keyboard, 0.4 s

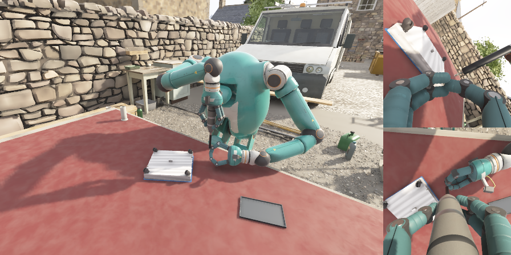R 87 337 747, 2 100 -2, 85 -3 -52, 24, tips 0 -21 145, 12 21 147, -12 19 146. L 90 484 751, -99 0 17, 9 -84 53, 0, tips 0 5 130, 12 -4 130, -12 -4 131. Base. Camera 1312, 1 43 90, 100 -2 0

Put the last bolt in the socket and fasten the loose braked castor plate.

R> a4 r15 s4 e2 x15 L> d7 r8 s2
